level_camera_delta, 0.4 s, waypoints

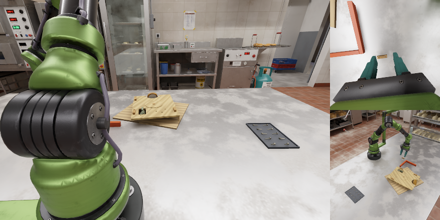R -328 262 450, 19 98 -7, 10 -9 -99, 46. Camera 314, -1 43 90, 100 1 0

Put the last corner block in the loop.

R492515507508508522500
